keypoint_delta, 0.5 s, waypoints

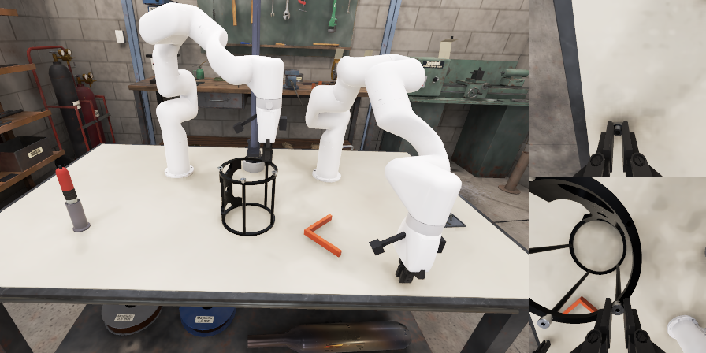R 18 340 813, 0 100 0, 1 0 100, 15. L 373 526 497, 0 100 1, 0 -1 100, 10. Camera 559, 1 46 89, 100 -3 0

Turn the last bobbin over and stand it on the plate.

R500499500500499485501499515 L500498500500500490500500510
